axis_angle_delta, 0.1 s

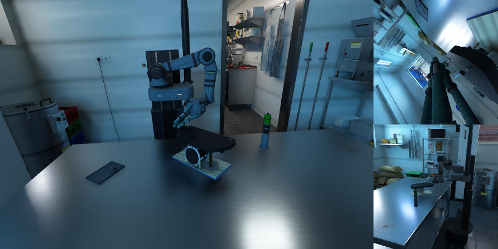R 443 85 177, 72 -65 -25, -17 19 -97, 17. Base. Camera 1293 115 512, -93 2 -37, 4 100 -5

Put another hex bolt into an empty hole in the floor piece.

position: 0.1 0.0 0.7; rotation: 0.77 -0.13 -0.62 12.1
